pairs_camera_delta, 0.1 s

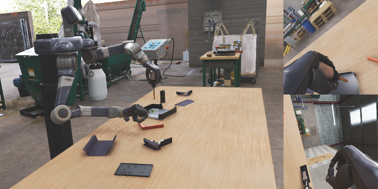R 19 138 1478, 53 52 -66, 70 -72 -1, 0, tips 18 41 106, 19 53 107, 7 44 68, -10 42 60, -22 40 54. L 75 -80 1733, 6 97 24, -96 -1 29, 27, tips 15 -24 124, 24 -66 126, 6 -67 125, -10 -43 56, -22 -42 51. Base. Camera 580, -6 -97 -23

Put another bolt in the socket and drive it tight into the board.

R: position x=+6 y=-21 z=+44 rotation rx=-10.8 ry=-10.0 rz=+1.4 thumb thumb_x=+0 thumb_y=+1 thumb_z=+0 index index_x=+0 index_y=-1 index_z=-1 middle middle_x=+0 middle_y=+0 middle_z=-1 ring ring_x=+0 ring_y=+0 ring_z=+0 little little_x=+1 little_y=+0 little_z=+0 | L: position x=-2 y=-7 z=-16 rotation rx=-0.1 ry=+0.1 rz=+0.0 grip=-15 thumb thumb_x=+2 thumb_y=-21 thumb_z=-6 index index_x=-2 index_y=+12 index_z=-4 middle middle_x=+0 middle_y=+7 middle_z=-2 ring ring_x=+0 ring_y=+0 ring_z=+0 little little_x=+0 little_y=+0 little_z=+0 | base forward=+0 left=+0 turn_left=+0.0
